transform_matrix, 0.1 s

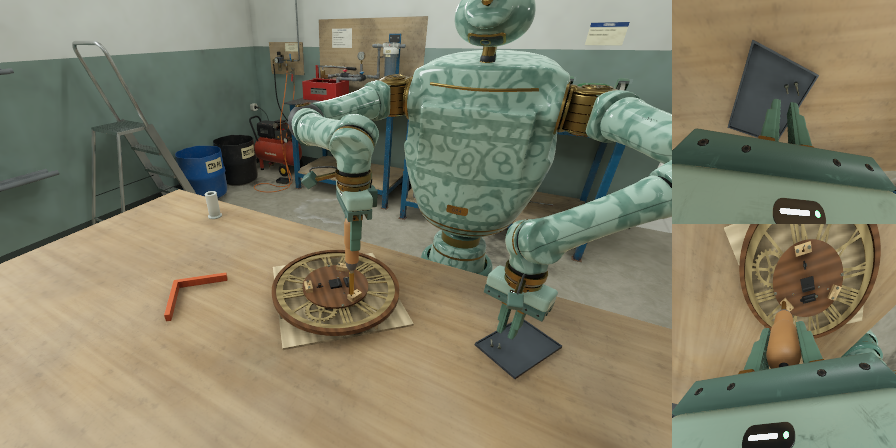R 545 -131 194, 0 0 -100, -75 -66 0, 34. L 480 192 43, 1 0 -100, -30 -95 0, 12. Base. Camera 1099 160 578, -75 -45 -49, -51 86 -1
right matrix: 0.662 -0.750 0.004 0.545 -0.750 -0.662 -0.002 -0.131 0.004 -0.001 -1.000 0.194; gripper: 0.034
left matrix: 0.955 -0.297 0.009 0.480 -0.297 -0.955 -0.005 0.192 0.010 0.002 -1.000 0.043; gripper: 0.012
base: 0.000 0.000 0.000

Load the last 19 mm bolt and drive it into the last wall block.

right matrix: 0.662 -0.750 -0.002 0.545 -0.750 -0.662 -0.003 -0.131 0.001 0.003 -1.000 0.191; gripper: 0.024
left matrix: 0.955 -0.297 0.008 0.480 -0.297 -0.955 -0.004 0.192 0.009 0.001 -1.000 0.042
